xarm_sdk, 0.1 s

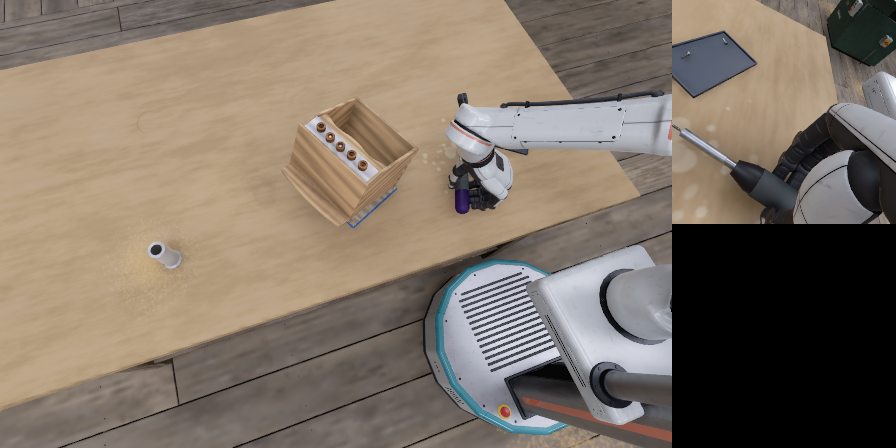R 470 231 40, 10 14 -99, -39 -91 -17, 30, tips 22 39 176, 29 90 178, 5 89 178, -17 89 172, -39 87 155. Base. Camera 198 706 838, 32 -14 -94, -32 -95 3
arm.set_servo_cartesian([470.5, 231.5, 39.7, -170.4, -2.0, -23.4])
arm.set_gripper_position(185)
arm.move_thumb(22.2, 38.7, 176.2)
arm.move_index(29.4, 90.0, 178.1)
arm.move_middle(5.5, 89.5, 177.9)
arm.move_ring(-17.4, 88.8, 172.0)
arm.move_little(-39.4, 86.6, 155.3)
base.move(0.0, 0.0, 0.0)

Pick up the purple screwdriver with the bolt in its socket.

arm.set_servo_cartesian([471.6, 231.3, 55.2, -170.3, -2.1, -23.5])
arm.set_gripper_position(95)
arm.move_thumb(23.2, 65.7, 168.2)
arm.move_index(28.7, 74.2, 172.9)
arm.move_middle(5.9, 80.6, 174.6)
arm.move_ring(-17.4, 86.5, 171.3)
arm.move_little(-38.6, 86.6, 155.2)
base.move(0.0, -0.1, 0.0)
